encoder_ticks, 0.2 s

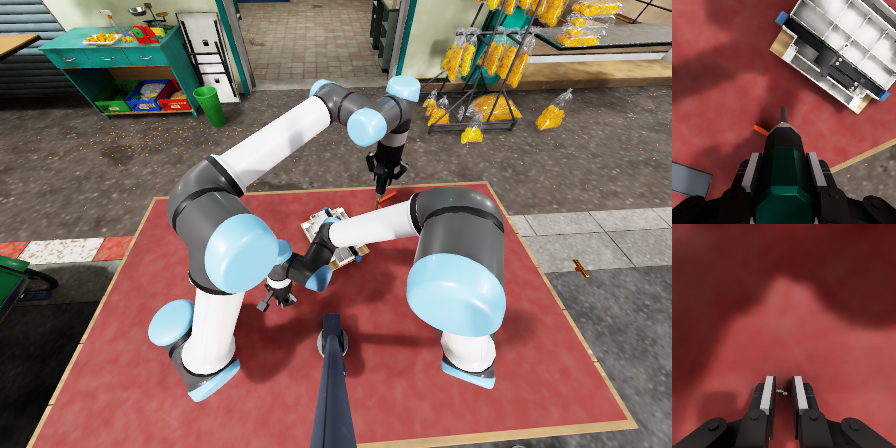R joints 63 27 109 138 76 97, 145 177 28, -21 14 -97, 55 83 0, 13. L joints 47 33 52 83 90 17, 445 -196 318, -2 0 -100, 50 87 -1, 33. Camera -89 -5 852, 56 -4 -83, -6 -100 0
2768,2358,3290,3620,2911,3152,13,2586,2420,2635,2993,3070,2247,33

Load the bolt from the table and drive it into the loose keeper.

2768,2359,3290,3622,2911,3152,13,2586,2420,2634,2991,3070,2247,0
